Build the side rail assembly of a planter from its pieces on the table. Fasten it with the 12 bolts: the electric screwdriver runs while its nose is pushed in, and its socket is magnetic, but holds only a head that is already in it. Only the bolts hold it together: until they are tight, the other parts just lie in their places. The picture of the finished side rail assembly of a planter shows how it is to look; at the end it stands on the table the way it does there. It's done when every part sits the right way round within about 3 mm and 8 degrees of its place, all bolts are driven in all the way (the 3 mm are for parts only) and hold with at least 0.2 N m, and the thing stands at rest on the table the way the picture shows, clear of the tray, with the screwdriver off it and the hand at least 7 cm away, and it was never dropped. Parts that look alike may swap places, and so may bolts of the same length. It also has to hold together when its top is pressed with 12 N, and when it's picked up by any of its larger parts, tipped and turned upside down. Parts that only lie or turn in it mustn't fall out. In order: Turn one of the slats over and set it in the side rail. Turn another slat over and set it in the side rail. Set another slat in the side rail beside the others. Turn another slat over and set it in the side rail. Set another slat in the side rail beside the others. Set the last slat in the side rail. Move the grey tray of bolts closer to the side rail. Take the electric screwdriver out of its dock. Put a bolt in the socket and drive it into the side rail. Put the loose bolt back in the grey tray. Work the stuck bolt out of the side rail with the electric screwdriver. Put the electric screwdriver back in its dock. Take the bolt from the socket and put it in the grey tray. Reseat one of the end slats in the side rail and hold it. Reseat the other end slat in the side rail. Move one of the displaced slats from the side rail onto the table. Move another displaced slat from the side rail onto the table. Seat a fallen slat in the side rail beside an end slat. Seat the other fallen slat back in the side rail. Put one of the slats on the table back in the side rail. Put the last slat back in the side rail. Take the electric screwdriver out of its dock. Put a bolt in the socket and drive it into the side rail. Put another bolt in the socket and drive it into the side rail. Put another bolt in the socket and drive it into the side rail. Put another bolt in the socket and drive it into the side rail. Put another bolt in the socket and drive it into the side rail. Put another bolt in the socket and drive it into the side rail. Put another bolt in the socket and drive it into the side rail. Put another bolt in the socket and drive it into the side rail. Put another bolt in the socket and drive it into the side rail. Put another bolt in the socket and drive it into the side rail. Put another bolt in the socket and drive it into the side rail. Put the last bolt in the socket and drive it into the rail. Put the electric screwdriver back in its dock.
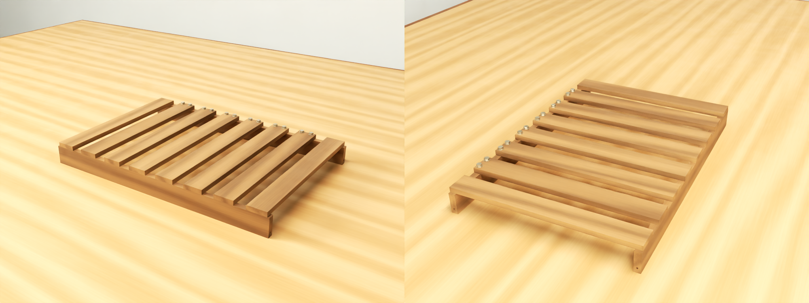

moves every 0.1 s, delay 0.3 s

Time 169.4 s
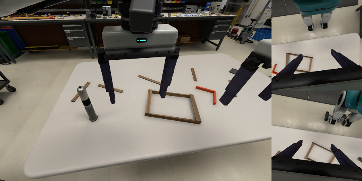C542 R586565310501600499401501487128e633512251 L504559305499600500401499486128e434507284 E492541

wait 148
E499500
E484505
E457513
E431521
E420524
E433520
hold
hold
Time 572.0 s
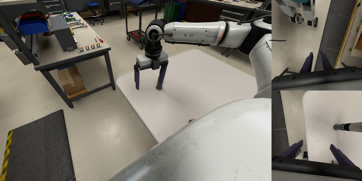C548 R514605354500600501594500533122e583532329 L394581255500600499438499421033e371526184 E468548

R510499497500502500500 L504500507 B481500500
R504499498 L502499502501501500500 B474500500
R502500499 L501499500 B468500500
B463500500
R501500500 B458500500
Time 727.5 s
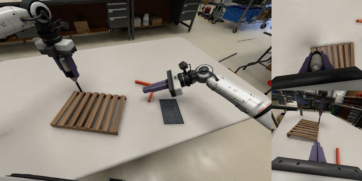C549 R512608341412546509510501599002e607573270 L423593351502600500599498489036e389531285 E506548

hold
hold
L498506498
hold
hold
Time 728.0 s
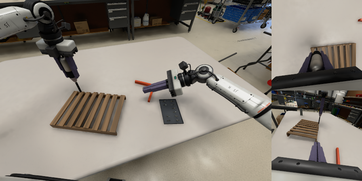C549 R512607341412546509510501599002e607573270 L423594351499600500599501489036e389531285 E506548

L501506500
Le498498498
L499506500
L499505500
hold
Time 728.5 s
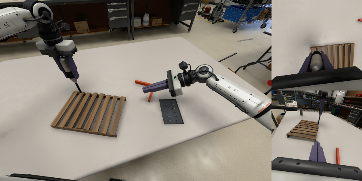C549 R512608341412546509510501599002e607573269 L423594350500600498600500491036e389531285 E506548

hold
hold
hold
hold
hold
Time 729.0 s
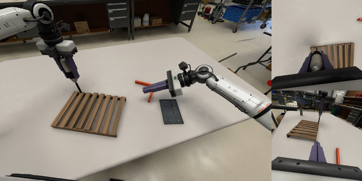C549 R512608341412546509510501599002e607573269 L423594350500600498599499489036e390531285 E506548

hold
hold
hold
hold
hold
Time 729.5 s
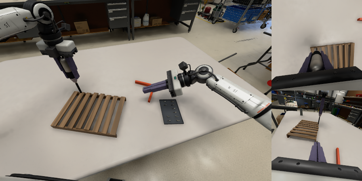C549 R512608341412546509510501599002e607573269 L423595350500600498599499489036e390531285 E506548

hold
hold
hold
hold
hold
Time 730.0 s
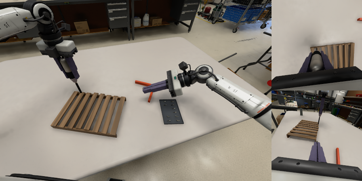C549 R512608341412546509510501599002e607573269 L423595350500600498599499489036e390531285 E506548

hold
hold
hold
hold
hold
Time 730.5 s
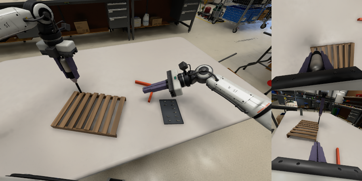C549 R512608341412546509510501599002e607573269 L423594350500600498599499489036e390531285 E506548

hold
hold
hold
hold
hold
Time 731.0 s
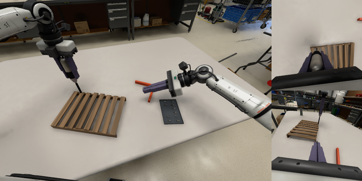C549 R512608341412546509510501599002e607573269 L423594350500600498599499489036e390531285 E506548

hold
hold
hold
hold
hold
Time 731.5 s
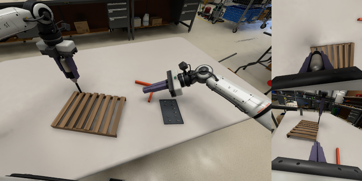C549 R512608341412546509510501599002e607573269 L423594350500600498599499489036e390531285 E506548

hold
hold
hold
hold
hold
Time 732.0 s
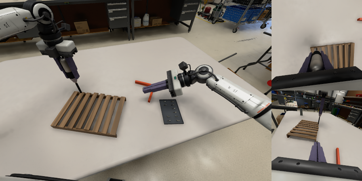C549 R512608341412546509510501599002e607573269 L423594350500600498599499489036e389531285 E506548

hold
hold
hold
hold
hold
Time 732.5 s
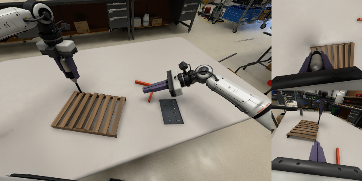C549 R512608341412546509510501599002e607573269 L423594350500600498599499489036e390531285 E506548

hold
hold
hold
hold
hold
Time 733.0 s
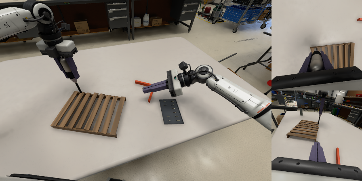C549 R512608341412546509510501599002e607573269 L423594350500600498599499489036e390531285 E506548

hold
hold
hold
hold
hold
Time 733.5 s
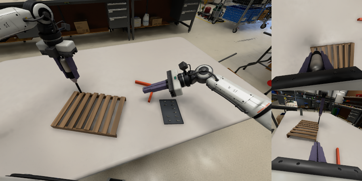C549 R512608341412546509510501599002e607573269 L423594350500600498599499489036e389531285 E506548

hold
hold
hold
hold
hold
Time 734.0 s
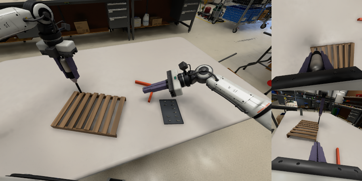C549 R512608341412546509510501599002e607573269 L423595350500600498599499489036e390531285 E506548

hold
hold
hold
hold
hold
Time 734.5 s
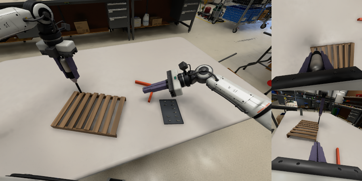C549 R512608341412546509510501599002e607573269 L423595350500600498599499489036e390531285 E506548

hold
hold
hold
hold
hold
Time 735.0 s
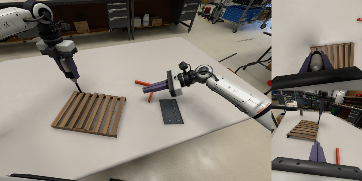C549 R512608341412546509510501599002e607573269 L423594350500600498599499489036e390531285 E506548

hold
hold
hold
hold
hold
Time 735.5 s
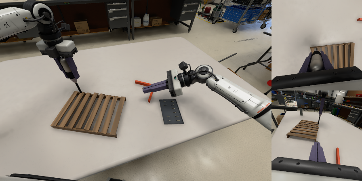C549 R512608341412546509510501599002e607573269 L423595350500600498599499489036e390531285 E506548

hold
hold
hold
hold
hold
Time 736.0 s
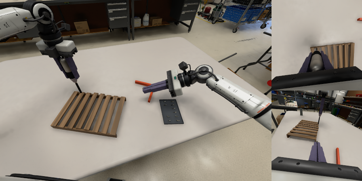C549 R512608341412546509510501599002e607573269 L423594350500600498599499489036e389531285 E506548

hold
hold
hold
hold
hold
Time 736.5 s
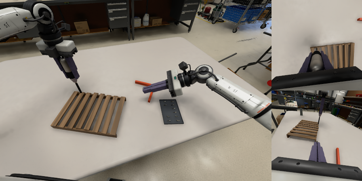C549 R512608341412546509510501599002e607573269 L423594350500600498599499489036e390531285 E506548

hold
hold
hold
hold
hold
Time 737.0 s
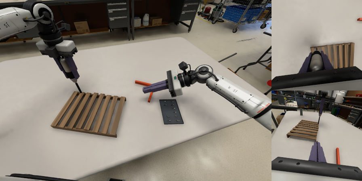C549 R512608341412546509510501599002e607573269 L423594350500600498599499489036e390531285 E506548

hold
hold
hold
hold
hold
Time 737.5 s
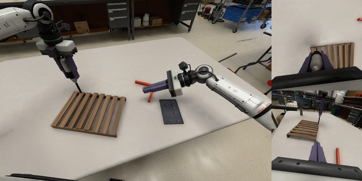C549 R512608341412546509510501599002e607573269 L423594350500600498599499489036e390531285 E506548

hold
hold
hold
hold
hold
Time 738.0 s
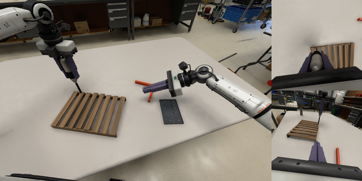C549 R512608341412546509510501599002e607573269 L423595350500600498599499489036e390531285 E506548

hold
hold
hold
hold
hold
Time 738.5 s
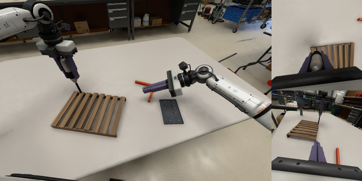C549 R512608341412546509510501599002e607573269 L423595350500600498599499489036e389531285 E506548

hold
hold
hold
hold
hold
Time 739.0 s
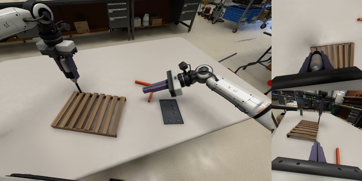C549 R512608341412546509510501599002e607573269 L423595350500600498599499489036e389531285 E506548

hold
hold
hold
hold
hold
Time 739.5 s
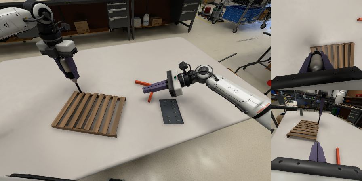C549 R512608341412546509510501599002e607573269 L423595350500600498599499489036e389531285 E506548

hold
hold
hold
hold
hold
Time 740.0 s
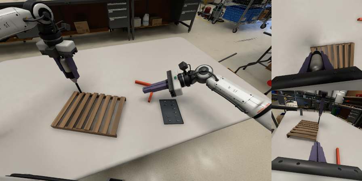C549 R512608341412546509510501599002e607573269 L423594350500600498599499489036e390531285 E506548

hold
hold
hold
hold
hold
